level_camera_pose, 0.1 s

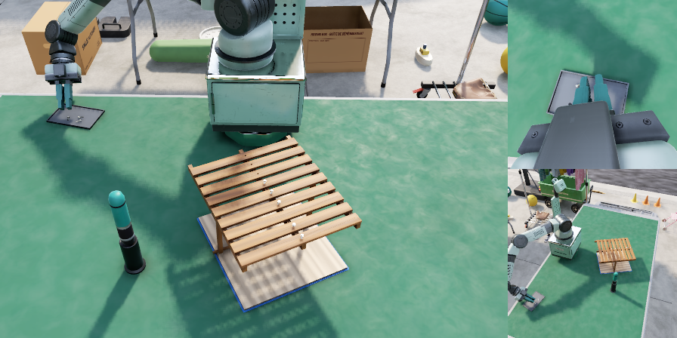R -571 857 1203, 9 65 -76, -99 0 -12, 11. Camera 910, 0 68 73, 100 0 0
R357714551509565424401500488011

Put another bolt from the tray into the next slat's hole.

R357715551
